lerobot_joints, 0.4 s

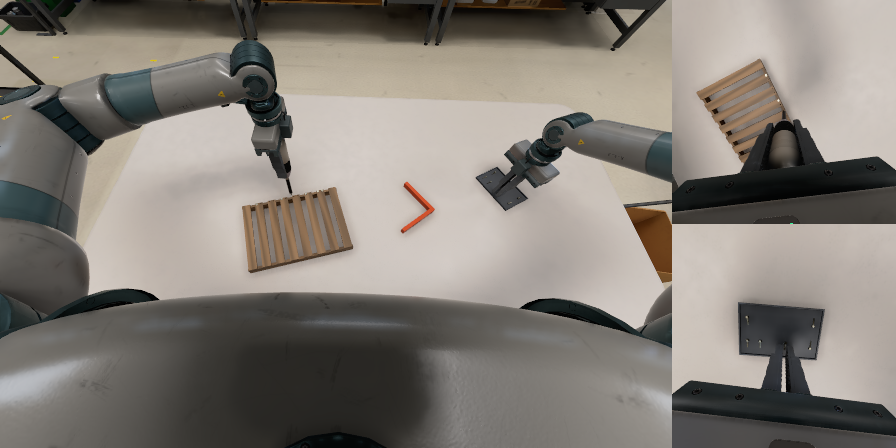R joints 70 63 -100 83 -95 62 86, 566 -529 22, 0 1 -100, -91 -42 0, 7. L joints 72 37 -79 116 -104 96 -15, 524 152 182, 0 1 -100, 100 -3 0, 36. Torso joints 769. Base. Camera 117 0 712, 42 1 -91, 2 -100 0
{"right_j1.pos": 70.3, "right_j2.pos": 63.5, "right_j3.pos": -99.6, "right_j4.pos": 82.6, "right_j5.pos": -95.2, "right_j6.pos": 61.7, "right_j7.pos": 86.3, "right_grip.pos": 5, "left_j1.pos": 71.7, "left_j2.pos": 37.1, "left_j3.pos": -79.5, "left_j4.pos": 116.4, "left_j5.pos": -103.6, "left_j6.pos": 95.9, "left_j7.pos": -14.6, "left_grip.pos": 28, "t1.pos": 769.4, "forward.pos": 0.0, "left.pos": 0.0, "turn_left.pos": 0.0}

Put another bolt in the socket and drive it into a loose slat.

{"right_j1.pos": 70.1, "right_j2.pos": 63.2, "right_j3.pos": -99.5, "right_j4.pos": 81.3, "right_j5.pos": -94.7, "right_j6.pos": 61.6, "right_j7.pos": 85.2, "right_grip.pos": 5, "left_j1.pos": 71.7, "left_j2.pos": 37.1, "left_j3.pos": -79.4, "left_j4.pos": 116.4, "left_j5.pos": -103.5, "left_j6.pos": 96.0, "left_j7.pos": -14.5, "left_grip.pos": 0, "t1.pos": 769.5, "forward.pos": 0.0, "left.pos": 0.0, "turn_left.pos": 0.0}
